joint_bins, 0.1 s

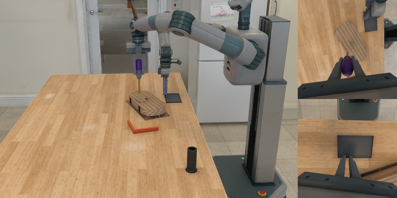R joints 105 34 -121 126 -93 64 -82, 474 -147 789, 1 1 -100, 14 99 1, 13. L joints 119 19 -114 88 -61 78 -31, 637 77 994, 0 -1 -100, -100 0 0, 34. Torso joints 599. Base. Camera 646 1947 1562, -3 -93 -36, -100 4 -1

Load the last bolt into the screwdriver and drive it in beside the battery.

127 129 128 129 125 128 158 27 128 128 128 128 128 128 128 49 128 128 128 128
